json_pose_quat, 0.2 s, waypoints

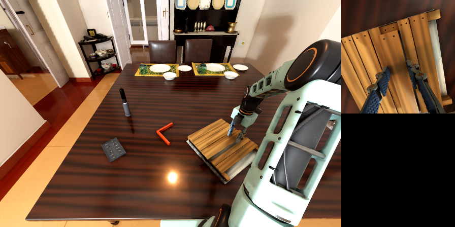R 491 -231 96, 0 0 -100, -86 -52 0, 43. Base. Camera 4 134 689, 75 -1 -66, -1 -100 0
{"arm": {"position": [0.491, -0.231, 0.096], "rotation": [0.002, 0.871, -0.492, -0.001], "gripper": 0.043}, "base": [0.000, 0.000, 0.000]}

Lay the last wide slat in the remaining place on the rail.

{"arm": {"position": [0.499, -0.250, 0.087], "rotation": [0.000, 0.873, -0.488, 0.002], "gripper": 0.033}}
